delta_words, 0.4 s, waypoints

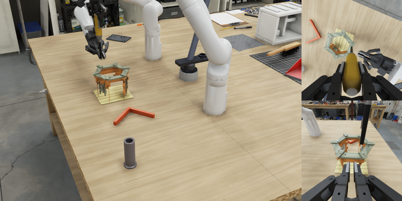R -247 669 1567, 41 41 -82, -89 0 -45, 8. L -239 475 1489, 0 100 1, -69 -1 73, 30. Camera 827, 0 51 86, 100 0 0

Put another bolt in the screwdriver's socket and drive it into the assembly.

R right 20 up 1 near 36 tipaway 0 open 1 L left 1 down 6 near 68 cw 1 close 30
